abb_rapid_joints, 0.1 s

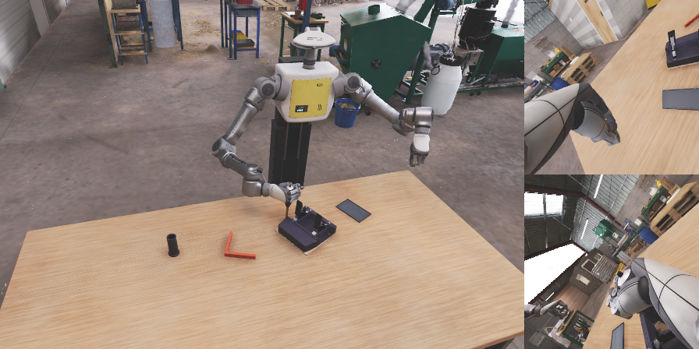R joints 14 41 -9 100 122 -45 19, 609 -192 972, -14 99 4, 99 14 3, 0, tips 22 61 117, 21 38 77, 6 37 76, -10 33 70. L joints 27 52 -7 121 58 -90 17, 607 343 1018, 0 0 -100, -92 40 0, 0, tips 19 -45 122, 20 -56 123, 7 -48 70, -11 -46 63. Torso joints 732. Base. Camera 1713 -692 1892, -78 22 -58, 25 97 4
T_ROB_R: MoveAbsJ [14.3,40.9,-8.9,99.9,122.3,-44.6,18.5], vmax, fine, tool0;
T_ROB_R: g_MoveTo 0.0;
T_ROB_R: Set_thumb [21.9,60.9,116.5];
T_ROB_R: Set_index [21.1,37.9,77.0];
T_ROB_R: Set_middle [6.2,36.9,76.2];
T_ROB_R: Set_ring [-10.0,33.3,70.0];
T_ROB_L: MoveAbsJ [27.4,52.2,-7.0,121.4,58.2,-89.8,17.1], vmax, fine, tool0;
T_ROB_L: g_MoveTo 0.0;
T_ROB_L: Set_thumb [18.8,-45.5,122.1];
T_ROB_L: Set_index [19.7,-55.8,123.1];
T_ROB_L: Set_middle [7.2,-48.1,70.5];
T_ROB_L: Set_ring [-11.2,-45.6,62.7];
Set_torso [732.1];
Set_base [0.0,0.0,0.0];

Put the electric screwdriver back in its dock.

T_ROB_R: MoveAbsJ [14.3,41.2,-8.5,100.4,122.7,-45.2,18.6], vmax, fine, tool0;
T_ROB_R: Set_thumb [23.4,68.3,112.4];
T_ROB_R: Set_index [22.2,48.9,59.0];
T_ROB_R: Set_middle [6.7,45.9,63.2];
T_ROB_R: Set_ring [-11.4,44.2,59.8];
T_ROB_L: MoveAbsJ [27.3,52.2,-6.9,121.5,58.2,-89.8,17.2], vmax, fine, tool0;
T_ROB_L: Set_thumb [18.8,-49.2,120.9];
T_ROB_L: Set_index [20.0,-51.9,121.2];
T_ROB_L: Set_middle [7.2,-48.2,70.8];
T_ROB_L: Set_ring [-11.2,-45.5,62.8];
Set_base [0.0,0.2,0.0];
